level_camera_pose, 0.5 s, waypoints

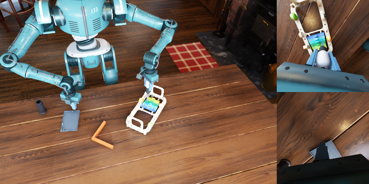R -369 1043 859, 0 100 0, 97 0 -26, 0. L 79 905 912, 0 100 0, -55 0 84, 34. Base. Camera 1074, 2 72 69, 100 -2 0
R408761465500600500597500474000 L520726478500600500445500584034 B500500500

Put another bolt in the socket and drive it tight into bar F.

L520728478500600500445500584000
